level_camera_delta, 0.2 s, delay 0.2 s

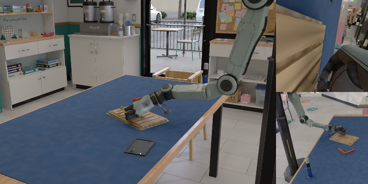R -62 607 1591, -72 53 44, -52 0 -85, 0, tips 22 45 128, 25 66 130, 8 53 84, -13 49 75. Base. Camera 637, 0 28 96, 100 1 0

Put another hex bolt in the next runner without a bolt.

R499500499500497500500t500501500i500499500m500500500r500500500
